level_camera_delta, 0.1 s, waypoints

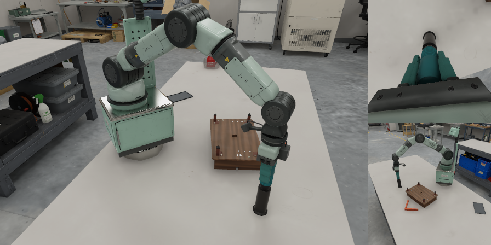R 242 533 566, 2 100 -1, 58 0 82, 36. Camera 697, -1 52 85, 100 2 0

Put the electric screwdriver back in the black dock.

R499500501501499502524
